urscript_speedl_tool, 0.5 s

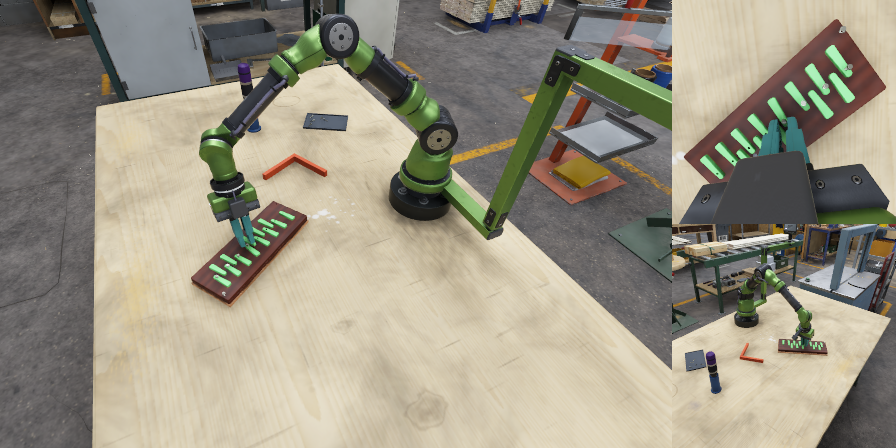R -201 623 555, 14 96 -24, -87 1 -49, 11. Camera 1430, 1 72 70, 100 -1 0

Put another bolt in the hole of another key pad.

speedl(in_tool([-0.009, -0.010, -0.032, -0.03, -0.02, 0.09]), a=5)
rq_move(214)
